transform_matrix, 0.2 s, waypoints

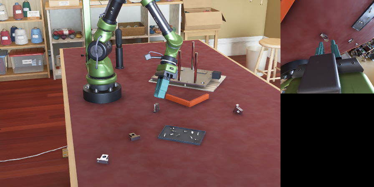R 205 -204 67, -37 -34 -86, 13 -94 32, 26. Camera -162 -1522 617, 20 91 -37, 98 -22 -1
matrix: 0.921 0.128 -0.369 0.205 -0.007 -0.939 -0.343 -0.204 -0.390 0.318 -0.864 0.067; gripper: 0.026

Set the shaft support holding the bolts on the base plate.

matrix: 0.918 -0.124 -0.377 0.199 -0.266 -0.898 -0.351 -0.210 -0.295 0.422 -0.857 0.069
